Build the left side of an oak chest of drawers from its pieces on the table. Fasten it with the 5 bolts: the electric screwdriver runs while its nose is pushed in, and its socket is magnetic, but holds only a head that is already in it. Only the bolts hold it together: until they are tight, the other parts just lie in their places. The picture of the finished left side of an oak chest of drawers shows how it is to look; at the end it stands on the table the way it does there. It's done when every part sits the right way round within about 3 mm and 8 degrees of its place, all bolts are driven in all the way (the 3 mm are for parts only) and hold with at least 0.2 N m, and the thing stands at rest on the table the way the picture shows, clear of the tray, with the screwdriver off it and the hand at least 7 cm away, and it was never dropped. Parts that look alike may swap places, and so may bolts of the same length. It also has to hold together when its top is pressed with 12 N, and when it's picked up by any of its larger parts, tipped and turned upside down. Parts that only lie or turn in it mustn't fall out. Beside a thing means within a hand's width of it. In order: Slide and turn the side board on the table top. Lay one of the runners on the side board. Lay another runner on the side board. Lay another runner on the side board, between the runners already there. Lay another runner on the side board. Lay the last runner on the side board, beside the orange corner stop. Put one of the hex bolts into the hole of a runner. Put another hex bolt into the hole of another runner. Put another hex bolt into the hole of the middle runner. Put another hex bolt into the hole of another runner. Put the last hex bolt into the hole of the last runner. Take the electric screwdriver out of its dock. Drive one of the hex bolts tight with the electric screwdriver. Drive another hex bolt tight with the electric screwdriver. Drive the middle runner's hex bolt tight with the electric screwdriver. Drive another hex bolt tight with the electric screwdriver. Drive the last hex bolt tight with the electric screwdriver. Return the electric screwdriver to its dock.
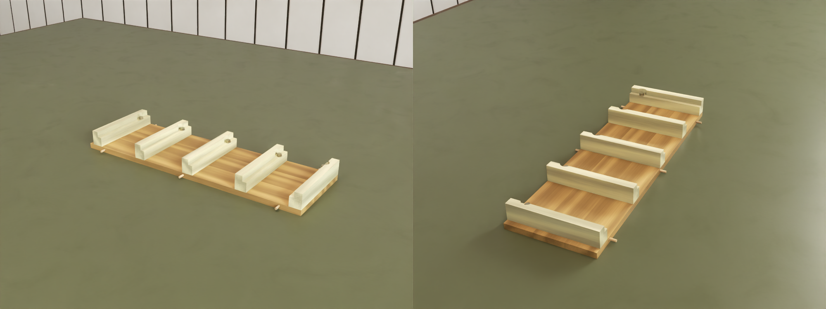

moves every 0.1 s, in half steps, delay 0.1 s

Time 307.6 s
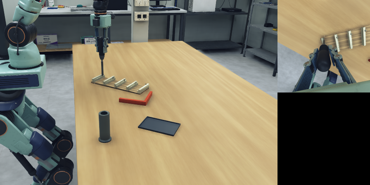C523 R448592624501600500588499452032e414477558

hold
R500508498
hold
R500510498
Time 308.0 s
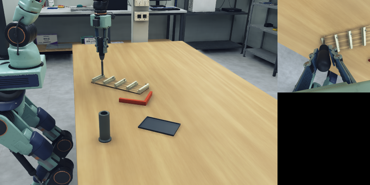C523 R448592624501600500588499452032e415477558

hold
hold
hold
hold
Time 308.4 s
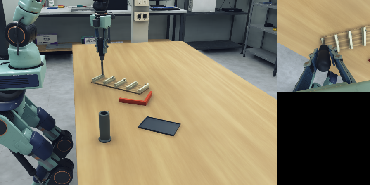C523 R448593624501600500588500452032e415477558

R500510498
hold
hold
hold
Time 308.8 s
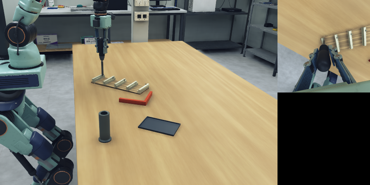C523 R448593624501600500588500452032e415477558

hold
hold
R500510500
hold
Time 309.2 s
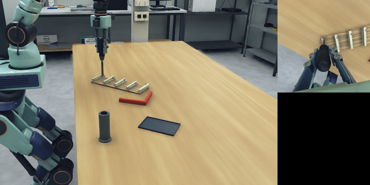C523 R448593624501600500588500452032e415477558

hold
hold
hold
hold
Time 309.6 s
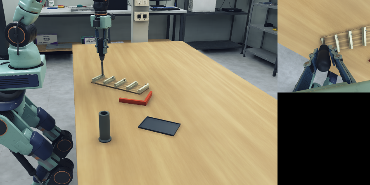C523 R448593625501600500588499452032e415478558

hold
R500510498
hold
hold
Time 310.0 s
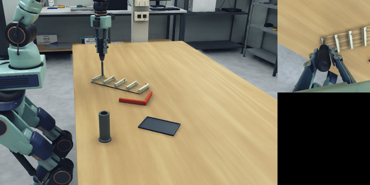C523 R448593625501600500588500452032e415478558

hold
hold
hold
hold
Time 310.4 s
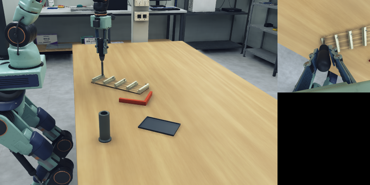C523 R448594625501600500588500452032e415478558

hold
R500510498
hold
hold
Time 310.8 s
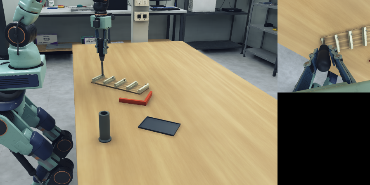C523 R448594624501600500588500452032e415478558

hold
hold
hold
hold
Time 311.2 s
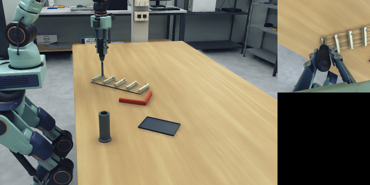C523 R448594624501600500588500452032e415478558

R500510500
hold
hold
hold
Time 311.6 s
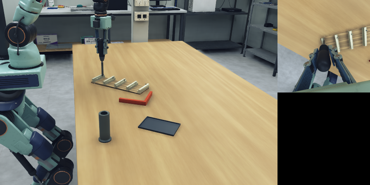C523 R448594625501600500588500452032e416478558

hold
hold
hold
hold
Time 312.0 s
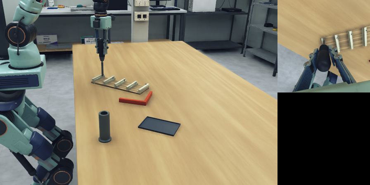C523 R448594625500600500588500452032e416478558

hold
hold
Re429474567
hold
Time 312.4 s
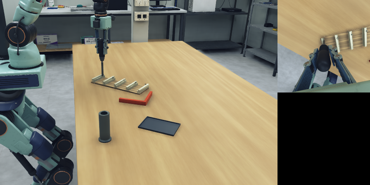C523 R448594625501600500588500452032e416478558

hold
hold
hold
R500508498
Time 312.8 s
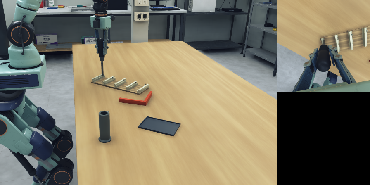C523 R448594625501600500588500452032e407475566

hold
hold
hold
hold
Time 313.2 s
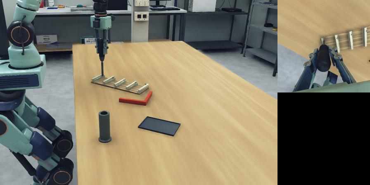C523 R448594625501600500588500452032e407474566

hold
hold
hold
hold
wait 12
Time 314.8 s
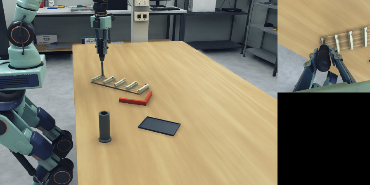C523 R448594625501600500588500452032e407474566

hold
hold
hold
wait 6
R504508494502500502500
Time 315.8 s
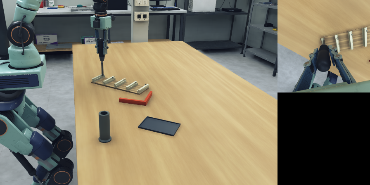C523 R448594625501600500588500452032e407474566

R511506491506500506500
R517504485509500513500
R523504482513500517500
R528506480513500519500
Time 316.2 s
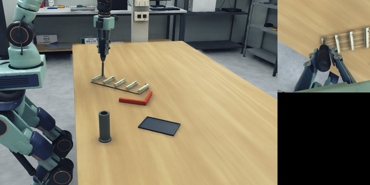C523 R451594622493600506587509452032e409475564

R530508480512502521500
R529510482512502521500
R529510482512500521500
R525502488509500517500
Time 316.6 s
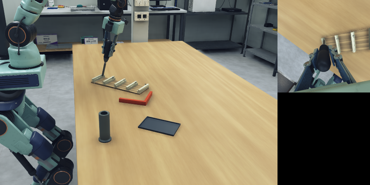C523 R458595618476596517584529454032e420480558

R521488490505500510500
R513474493498500496500
R510466495493500485500
R506470496486500475500
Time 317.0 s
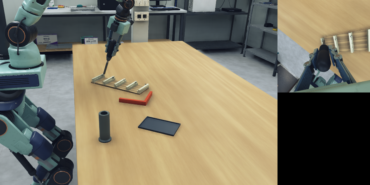C523 R462592616473594518583533454032e424483555

R506480494482500471500
R504490496482500471500
R506498496484500473500
R506500498490500479500
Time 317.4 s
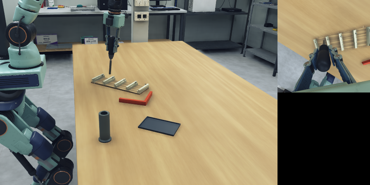C523 R463588615494600506587509452032e413476559

R504500500495500488500
R502500498496500494500
hold
hold
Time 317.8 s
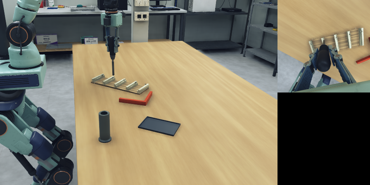C523 R464589615502600502588499452032e409475561

hold
hold
hold
R500498500
hold
hold
R500498500
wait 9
R498502500
R496506500
R496508500
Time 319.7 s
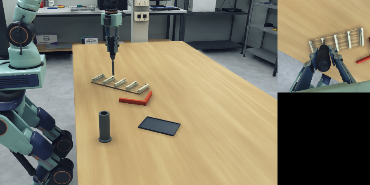C523 R464589615502600502588499452032e409475562

hold
R500502500
R500504500
hold
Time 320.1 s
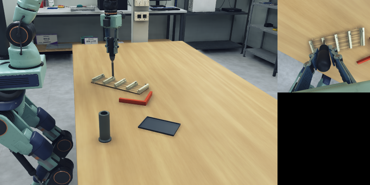C523 R463590615502600502588499452032e409475562

R500502500
hold
hold
hold
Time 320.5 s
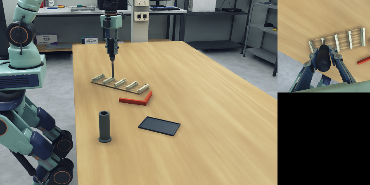C523 R463591615502600502588499452032e410475562

hold
hold
hold
hold
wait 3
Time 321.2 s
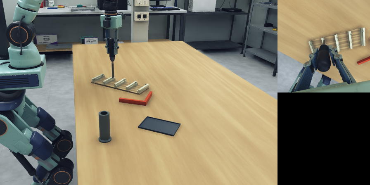C523 R463591615502600502588499452032e410475562

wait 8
R500500500
hold
R500500500
R500502500
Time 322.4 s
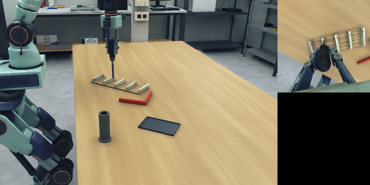C523 R463592615502600501588499452032e410475562

hold
R500504500
R500504502
hold
hold
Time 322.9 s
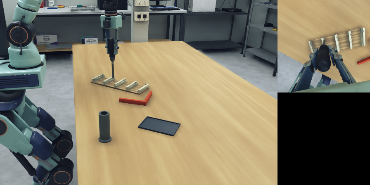C523 R463592615502600501588499452032e410475562

R500504500
R500506500
hold
hold
hold
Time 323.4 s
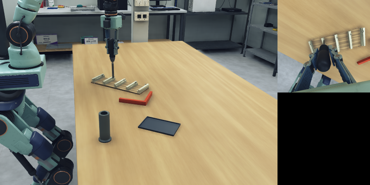C523 R463592615502600501588499452032e410475562

hold
hold
hold
hold
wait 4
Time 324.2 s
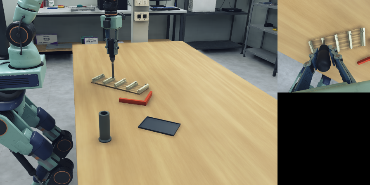C523 R463592615502600501588499452032e410475562

hold
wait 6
R500508500
hold
R500508500
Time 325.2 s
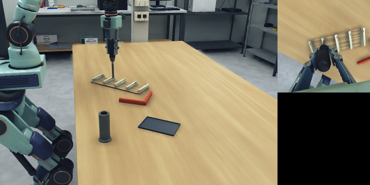C523 R463592615502600501588499452032e410475562

R500508500
hold
R500510500
hold
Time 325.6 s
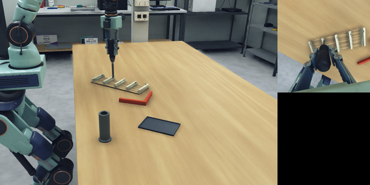C523 R463592615502600501588499452032e410475562

hold
hold
hold
R500510500
